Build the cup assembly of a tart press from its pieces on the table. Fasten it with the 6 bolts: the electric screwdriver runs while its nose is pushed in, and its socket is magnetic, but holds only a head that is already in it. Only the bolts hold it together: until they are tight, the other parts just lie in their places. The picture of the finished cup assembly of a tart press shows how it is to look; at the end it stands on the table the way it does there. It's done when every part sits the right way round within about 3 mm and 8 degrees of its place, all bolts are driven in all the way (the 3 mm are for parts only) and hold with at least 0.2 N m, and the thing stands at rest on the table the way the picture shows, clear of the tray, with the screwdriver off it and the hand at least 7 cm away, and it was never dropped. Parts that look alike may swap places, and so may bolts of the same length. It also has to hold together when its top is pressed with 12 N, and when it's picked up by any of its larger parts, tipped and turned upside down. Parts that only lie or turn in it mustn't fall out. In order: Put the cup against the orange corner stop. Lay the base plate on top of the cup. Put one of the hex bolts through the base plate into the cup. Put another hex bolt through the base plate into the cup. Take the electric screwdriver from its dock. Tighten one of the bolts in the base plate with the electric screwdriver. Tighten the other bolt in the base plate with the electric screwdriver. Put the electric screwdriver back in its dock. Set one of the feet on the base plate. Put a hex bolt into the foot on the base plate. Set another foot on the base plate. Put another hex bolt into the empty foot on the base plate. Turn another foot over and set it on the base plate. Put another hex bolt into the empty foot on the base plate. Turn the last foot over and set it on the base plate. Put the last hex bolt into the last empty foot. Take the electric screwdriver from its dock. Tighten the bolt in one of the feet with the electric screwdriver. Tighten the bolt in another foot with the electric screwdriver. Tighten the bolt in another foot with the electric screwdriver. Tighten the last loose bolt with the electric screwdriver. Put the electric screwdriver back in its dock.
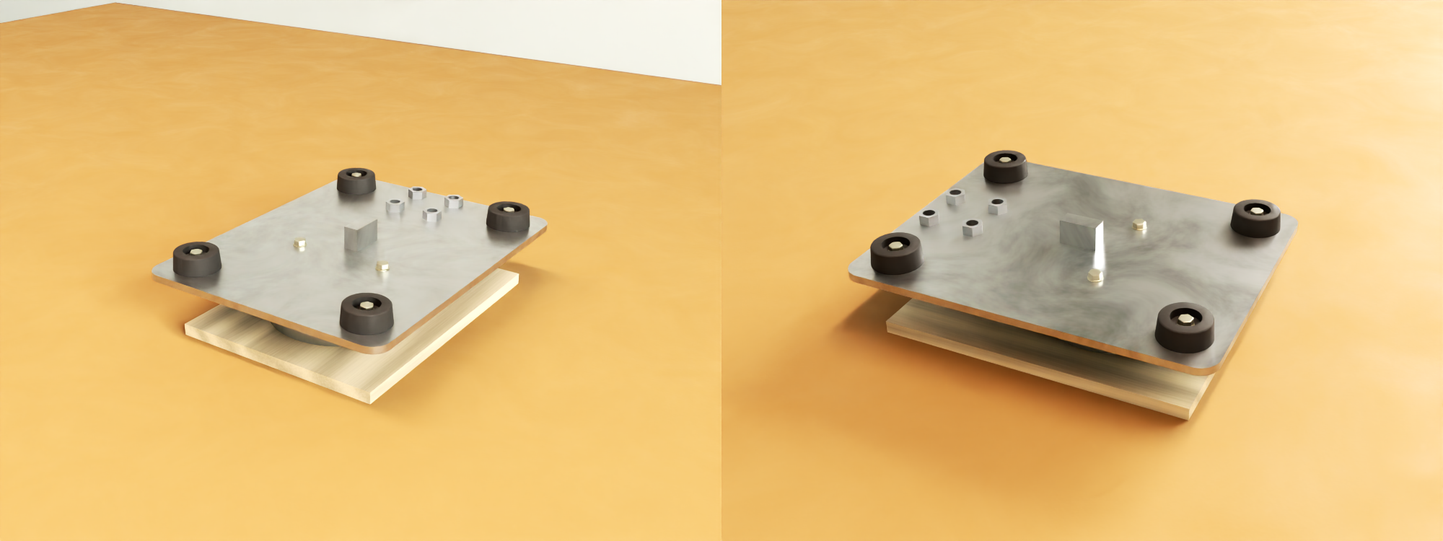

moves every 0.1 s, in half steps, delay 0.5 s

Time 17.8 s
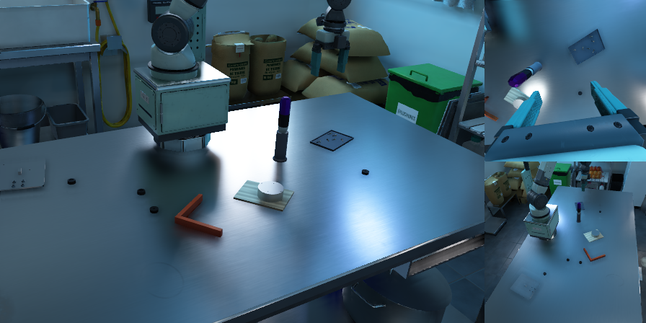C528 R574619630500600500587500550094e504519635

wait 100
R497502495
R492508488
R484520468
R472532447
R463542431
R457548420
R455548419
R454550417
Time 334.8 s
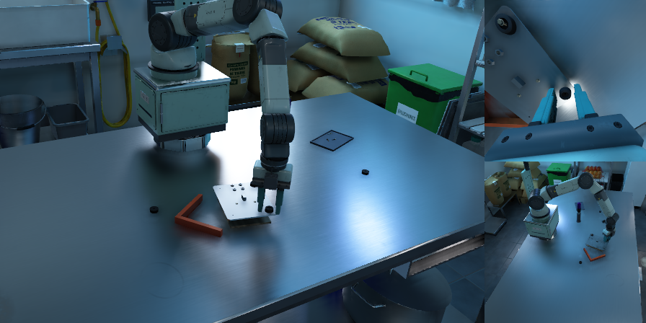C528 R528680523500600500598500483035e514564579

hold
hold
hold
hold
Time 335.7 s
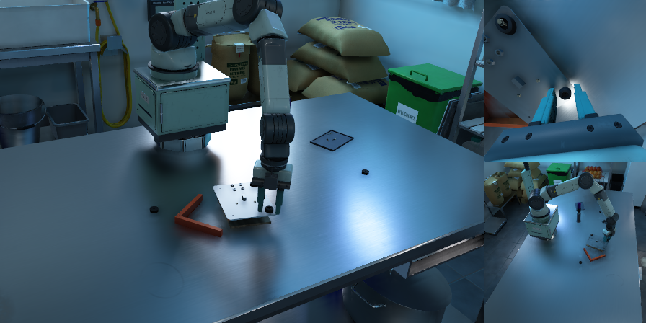C528 R528680523500600500598500483035e514564579

hold
hold
hold
hold
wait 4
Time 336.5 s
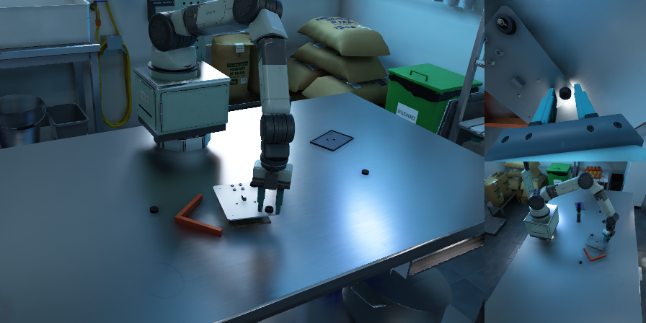C528 R528680523500600500598500483035e514564579

hold
hold
hold
hold
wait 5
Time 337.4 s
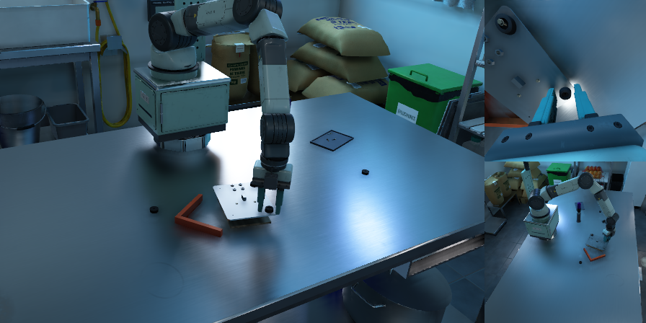C528 R528680523500600500598500483035e514564579

hold
hold
hold
hold
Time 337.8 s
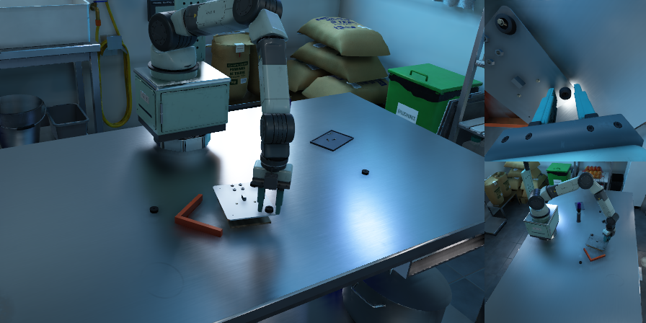C528 R528680523500600500598500483035e514564579

hold
hold
hold
hold
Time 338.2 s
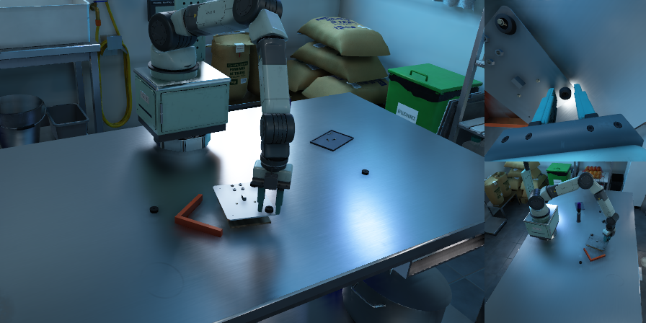C528 R528680523500600500598500483035e514564579

hold
hold
hold
hold
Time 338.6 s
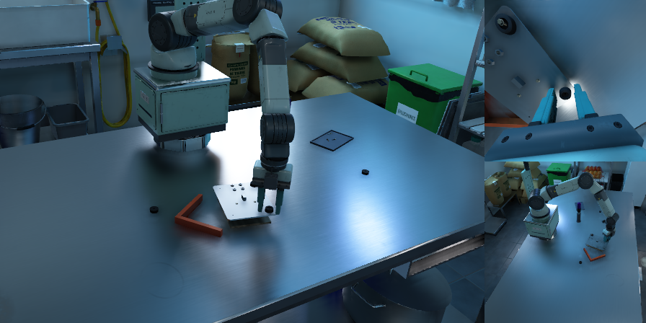C528 R528680523500600500598500483035e514564579

hold
hold
hold
hold
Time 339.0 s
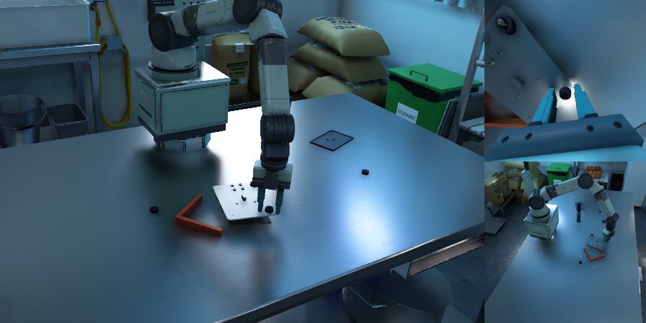C528 R528680523500600500598500483035e514564579

hold
hold
hold
hold
hold
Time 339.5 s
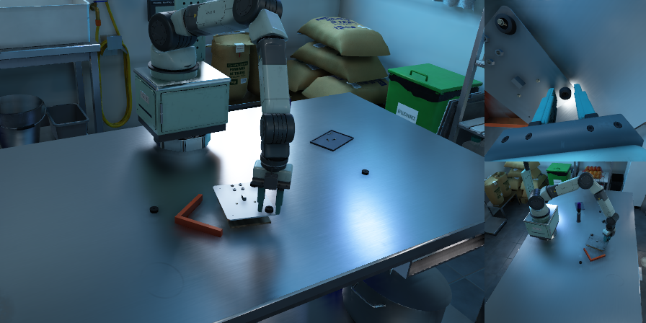C528 R528680523500600500598500483035e514564579

hold
hold
hold
hold
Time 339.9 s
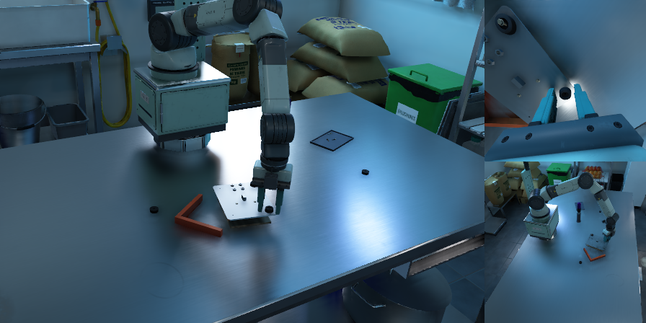C528 R528680523500600500598500483035e514564579

hold
hold
hold
hold
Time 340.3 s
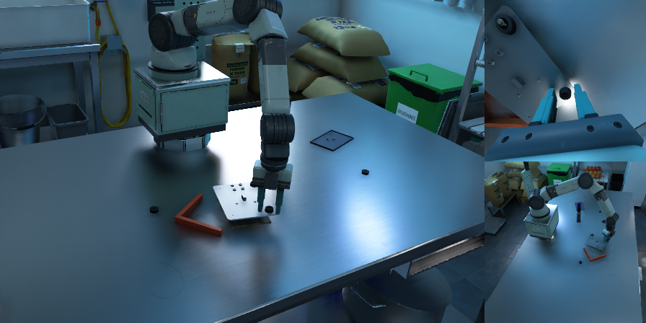C528 R528680523500600500598500483035e514564579

hold
R500498500
R500492500
R500482502
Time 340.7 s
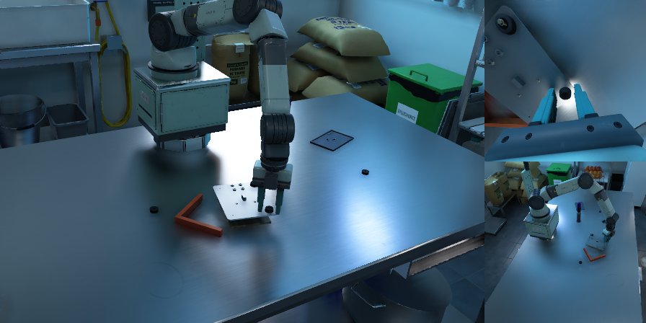C528 R528680523500600500598500483035e514564579

R502472502
R505470505
R515480515500506500500
R528494530500512500500
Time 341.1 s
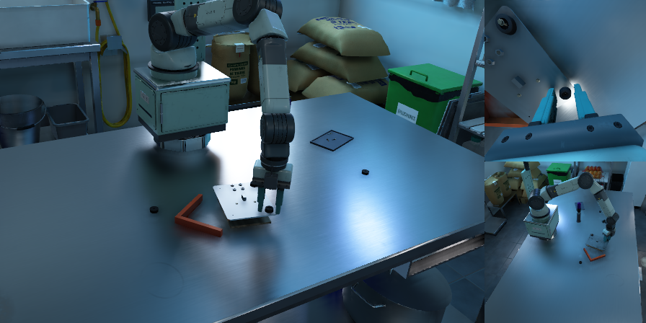C528 R528680523500600500598500483035e514564579

R546504552500518500500
R560506567500522500500
R567506579500524500500
R565506583500524500500
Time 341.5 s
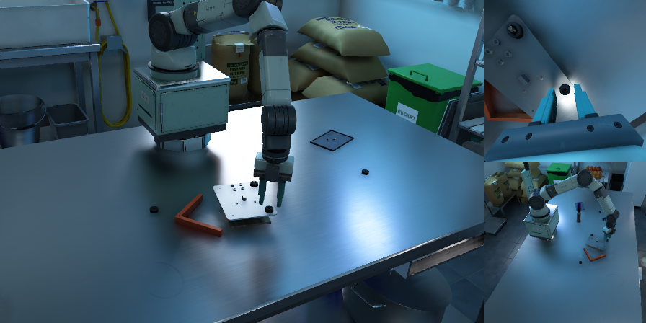C528 R529674524500600500598500482035e513560581

R564506585500526500500
R562506586500526500494
R559506588500524500500
R559506590500524500500
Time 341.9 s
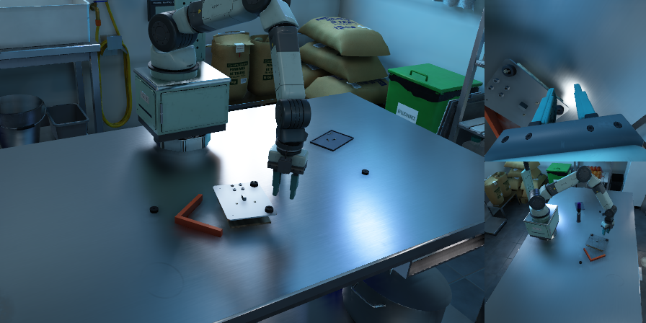C528 R540675537500600500595500468035e519558589

R555506587500524500497e529508576
R555506591500524500500
R554506595500526500500
R551506596500526500500
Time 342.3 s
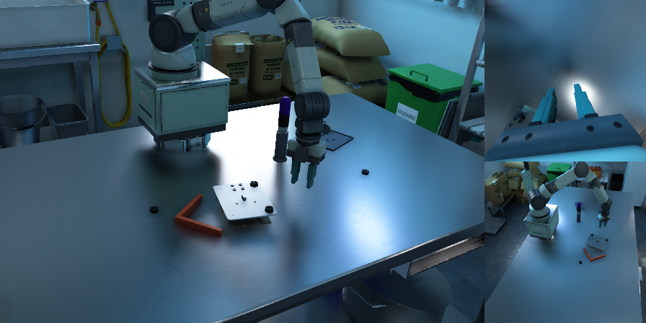C528 R554676556500600500587500450034e528558603

R550506594500524500500
R546506593500524500500
R543506597500524498500
R542506601500526498500
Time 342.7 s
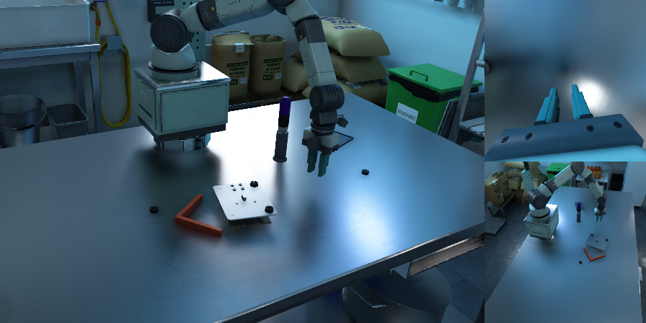C528 R566678575500600500576500435026e535559620

R539506598500526500500
R537506598500524500500
R535508599502524500500e497526573
R535508599500524500500
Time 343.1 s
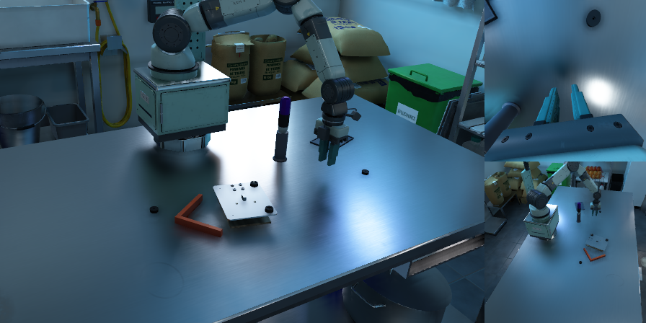C528 R577679596500600500562500422026e538562636

R532508603500524500500
R528504600500526500500
R528504604500526500500
R524506599500524500500
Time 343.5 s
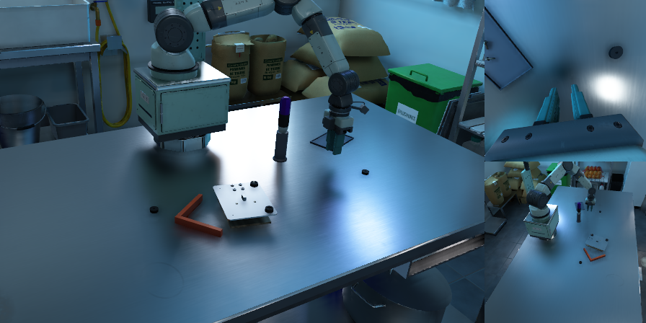C528 R586680618500600500546500411026e538565653

R518508579500520498500
R513508558500514498500
R508512532500508500500
R503516515
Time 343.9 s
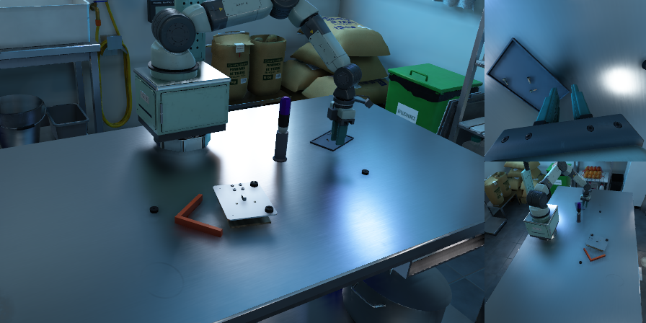C528 R593682641500600500528500404026e536571668

R500514502
hold
R500502500
hold
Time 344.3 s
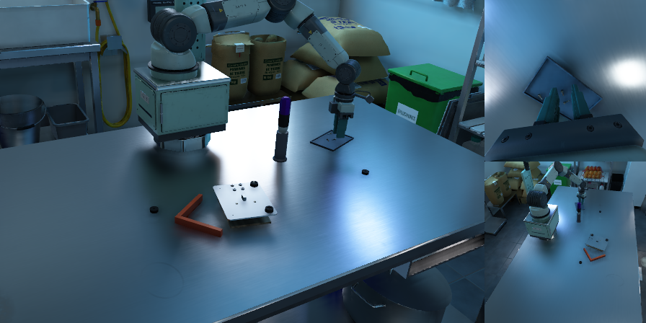C528 R597683656500600500515500401026e534576677

hold
hold
hold
hold
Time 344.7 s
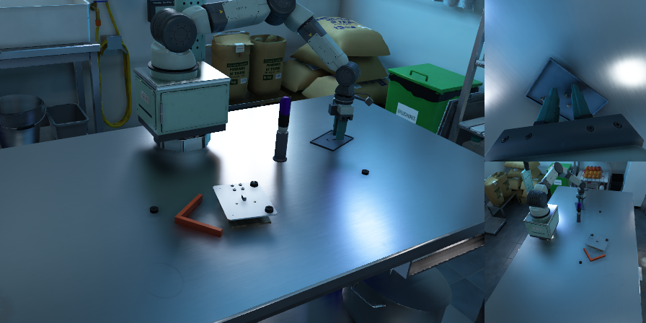C528 R597686657500600500514500401026e534579678

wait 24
R500500500500500500494
hold
R502502498500498500500
R502504498500498500495
R500506500
R500506500
R500508500
R500508500
hold
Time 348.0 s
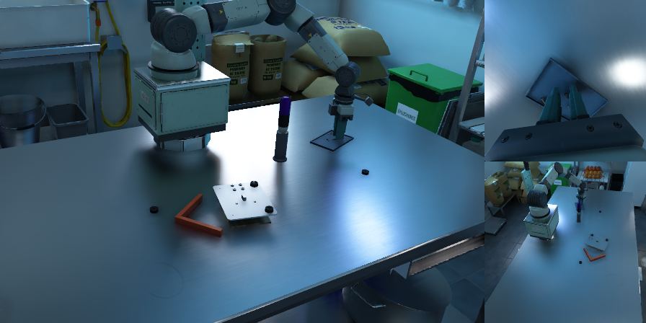C528 R597686657500600500515500401020e534579678

R500504500
R500506500
hold
R502504500
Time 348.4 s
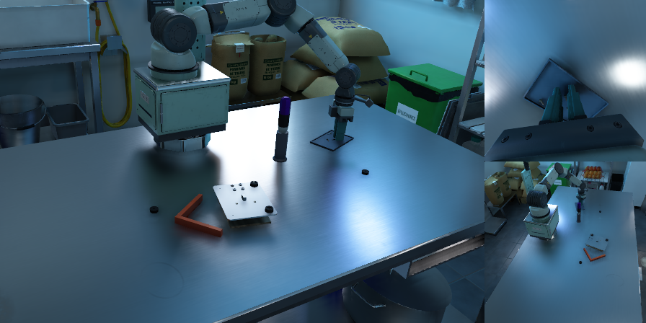C528 R597687657500600500515500401015e535580677

hold
R500500500
hold
hold
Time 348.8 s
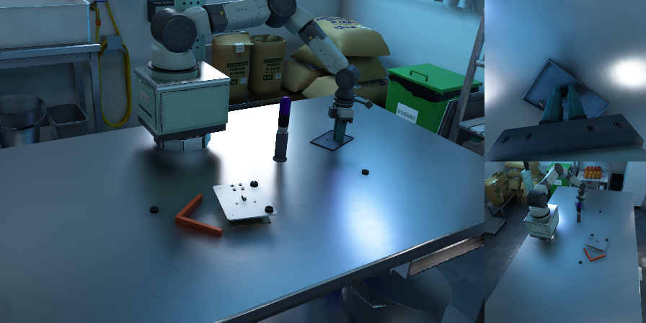C528 R597688657500600500515500401015e535581677

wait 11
R500500500500500500485
hold
hold
hold
hold
hold
hold
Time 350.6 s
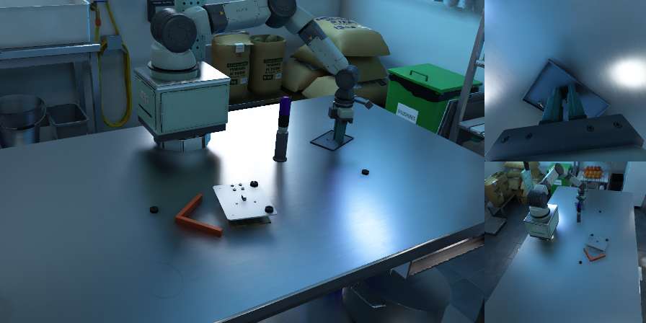C528 R597688657500600500515500401015e535581677

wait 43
R500492500
R500484500
R501474496
R502468488500498500500
R509474465500496500500
R513486439500494500500
R515490415502492500500
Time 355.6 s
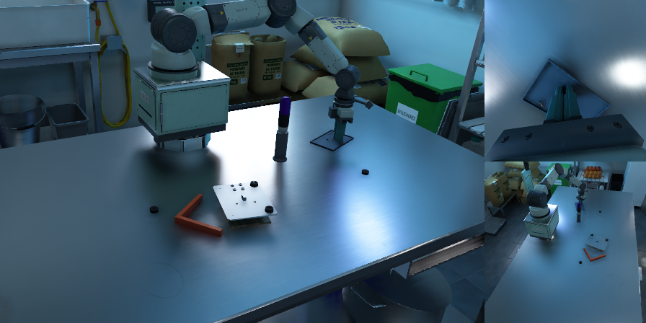C528 R597688657500600500515500401006e535580677

R517490399502490500500
R514490395500490500500
R508490393498490500500
R500490394500490500500
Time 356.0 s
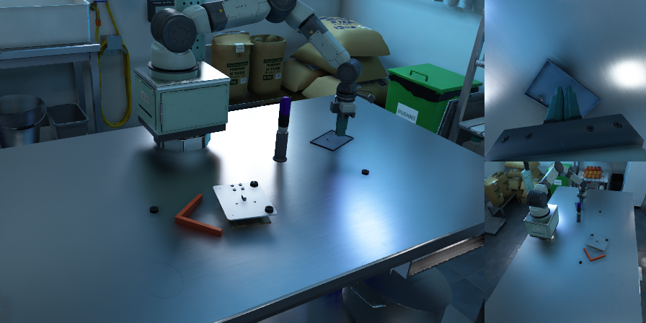C528 R598682653500600500517500401006e535576675

R494490392500490500500e511498439
R487488393500490498500
R483490396501490494500
R477490395505490487500
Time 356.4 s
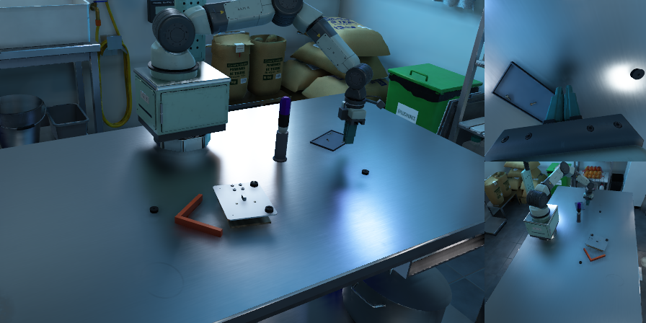C528 R601680633500600500523500403006e539576661

R472490400508488481500
R467488405509490475500
R462490408512490470500
R459490412515490468500e461460384
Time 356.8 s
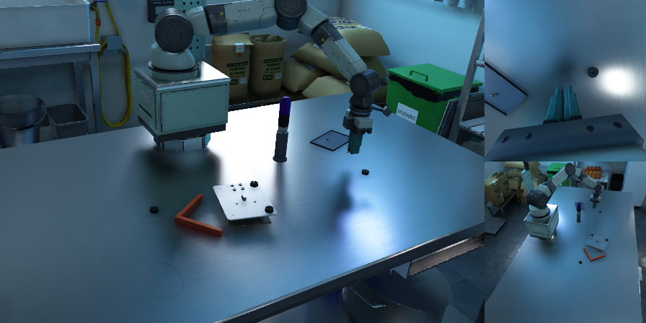C528 R600678609500600500531500405006e542575647

R454490415515490466500
R452492427517488467500
R449490430517488467500
R447490432517490467500
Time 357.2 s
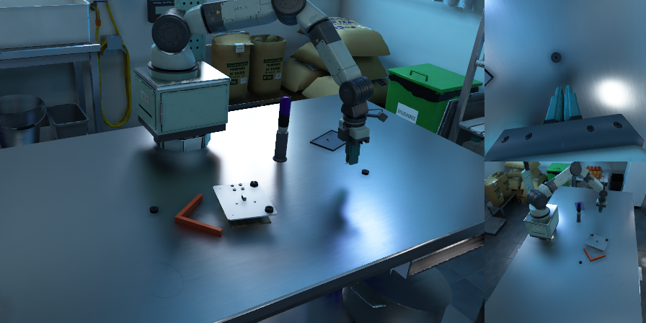C528 R593675587514599506538500408006e539567628

R447492438519490467500
R441494441521490468500
R440492445521490468500e437538418
R437492448521490470500
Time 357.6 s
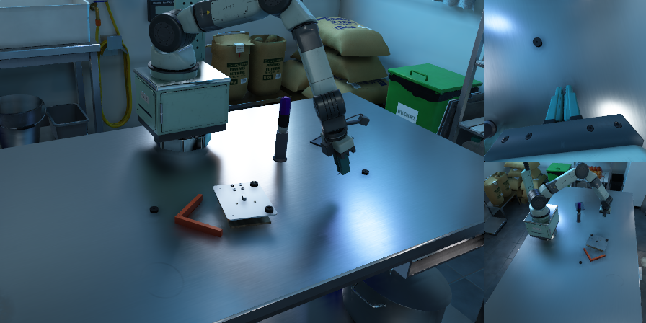C528 R583674569536591519545500411006e528560602

R433492449521492470500
R428492452521492468500
R427492456523490470500
R418492454523488470500
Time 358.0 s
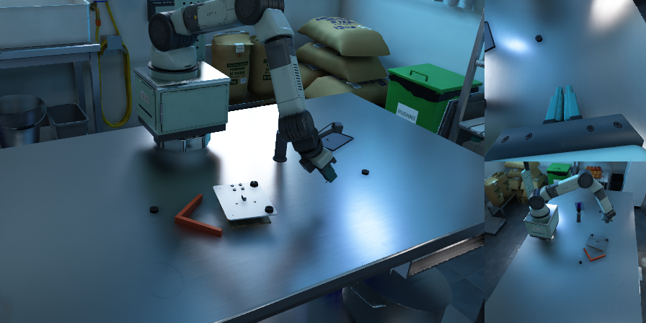C528 R571671555556576534552500415006e513563579

R412490459522488472500
R405492464522490474500
R404494470521490478500
R417494479516490483500
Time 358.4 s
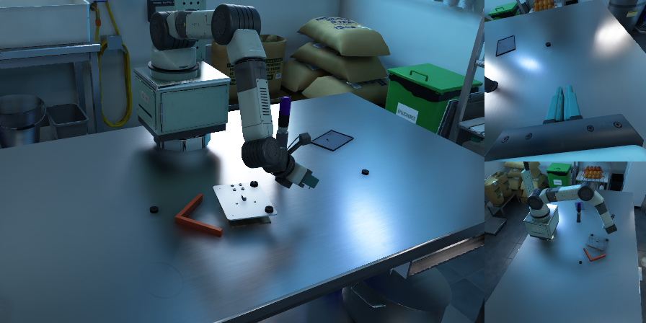C528 R557670544569555548557499418006e498573563

R436498485511492488500
R463504492507494493500
R482510496
R496510499
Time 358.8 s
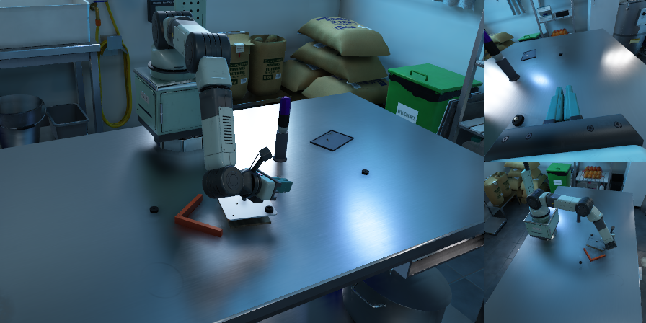C528 R537667535573531561564499423006e481589553

R500508500
hold
hold
hold
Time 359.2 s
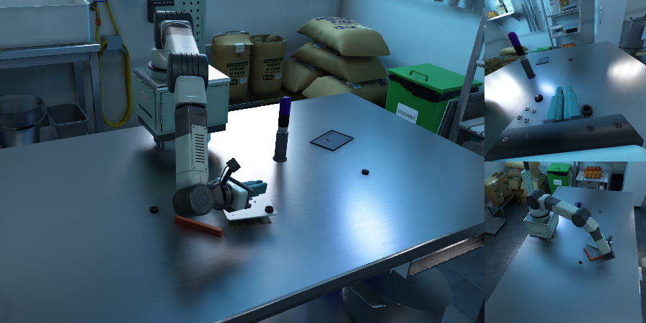C528 R523667531572518567568500427006e471600550

hold
hold
hold
hold
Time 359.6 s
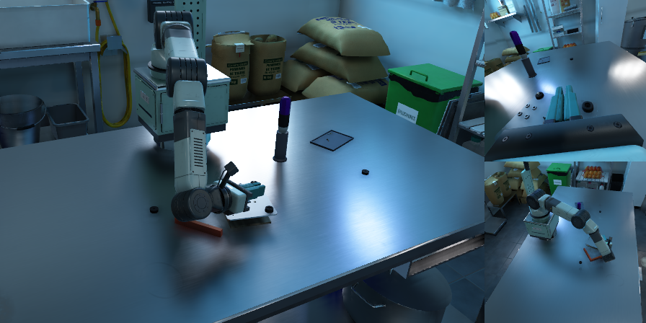C528 R522669531572517568569500427006e471602550

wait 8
R503500496
R508500491
R518502481
R528504471
R530510472
R523516478
R513514486
R503508495
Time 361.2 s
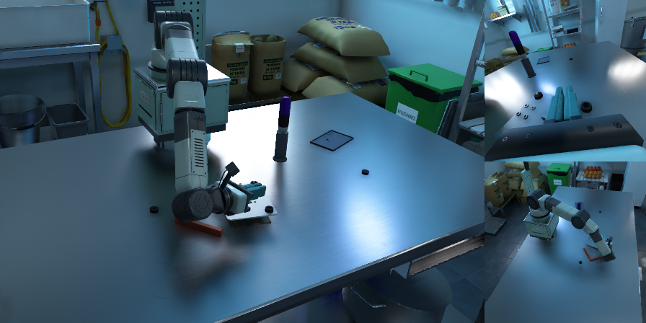C528 R523669531572518568569500427006e471604550

hold
hold
hold
hold
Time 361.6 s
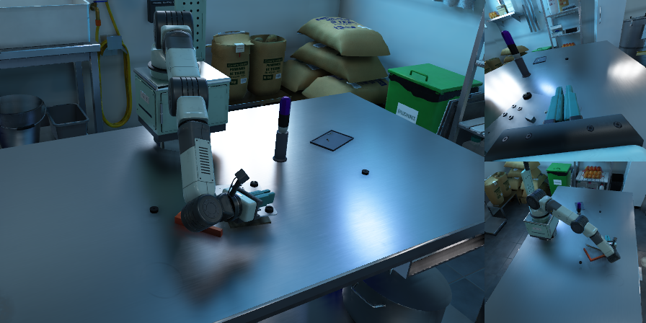C528 R529671525571518568569500428006e472618553

hold
hold
hold
hold
hold
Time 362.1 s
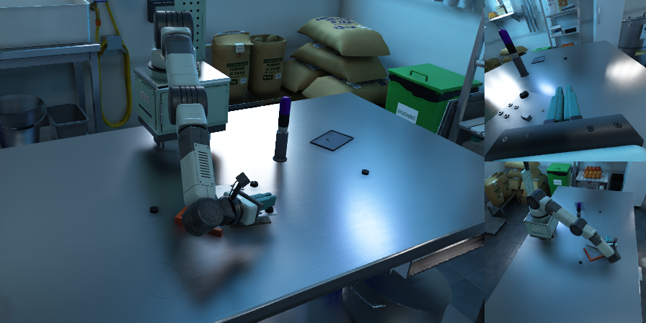C528 R529672524572518568569500427006e471622554

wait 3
R500502500
R500506500
R500510500
R500508500
R500506500
R500504500
R500504500
R500506502
Re501488496
